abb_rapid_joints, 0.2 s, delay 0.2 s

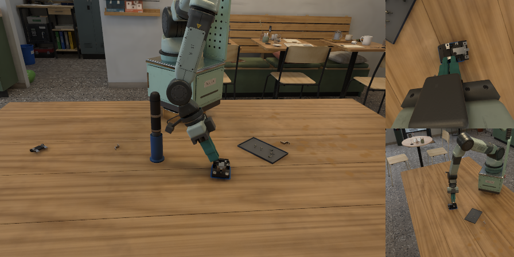R joints -59 58 -20 117 -80 -44 9, 258 341 48, -19 46 -87, 84 53 9, 7. Camera 868 742 508, -70 -55 -45, -63 77 3
MoveAbsJ [-58.8,57.7,-20.0,116.9,-80.0,-43.8,9.1], vmax, fine, tool0;
g_MoveTo 7.0;

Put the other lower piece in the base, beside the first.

MoveAbsJ [-58.7,58.2,-19.9,116.7,-79.4,-43.6,8.6], vmax, fine, tool0;
g_MoveTo 0.2;
